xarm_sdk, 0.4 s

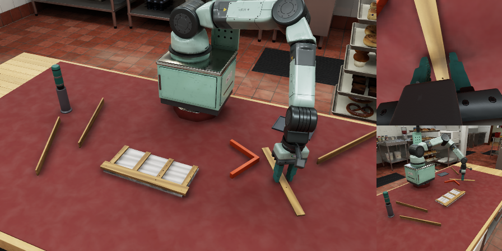R 286 413 16, 4 -7 -100, -53 84 -8, 34. Camera 1157 458 811, -74 -32 -59, -39 92 -1
arm.set_servo_cartesian([285.9, 413.0, 15.8, -175.4, -0.1, -147.7])
arm.set_gripper_position(312)

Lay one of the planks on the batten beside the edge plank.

arm.set_servo_cartesian([286.0, 412.9, 14.2, -175.5, -0.1, -147.7])
